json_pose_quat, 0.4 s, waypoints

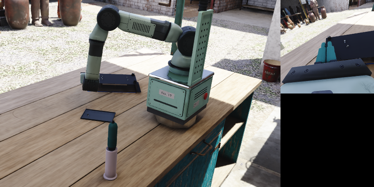R 513 61 862, 70 -70 -15, -71 -70 -1, 6. Camera -594 1245 1478, 50 -77 -40, -82 -57 8
{"arm": {"position": [0.513, 0.061, 0.862], "rotation": [0.248, 0.700, -0.294, 0.602], "gripper": 0.006}}

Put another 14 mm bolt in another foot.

{"arm": {"position": [0.513, 0.061, 0.854], "rotation": [0.247, 0.701, -0.294, 0.601], "gripper": 0.000}}
